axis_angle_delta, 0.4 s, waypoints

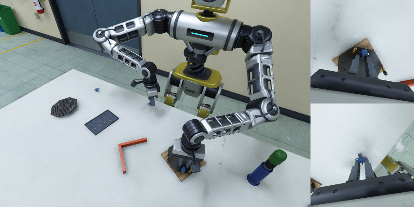R 255 -145 50, -5 10 -99, -77 -63 -3, 14. L 498 133 40, 1 0 -100, 29 -96 0, 19. Base. Camera 842 157 658, -66 -32 -68, -47 88 4

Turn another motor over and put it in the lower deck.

right position: 3.4 2.4 3.0; rotation: 0.75 0.50 -0.43 22.6; gripper: 0.0
left position: -1.2 -1.1 4.8; rotation: -0.76 -0.41 -0.49 11.3; gripper: 2.7
base: 0.0 0.0 0.0
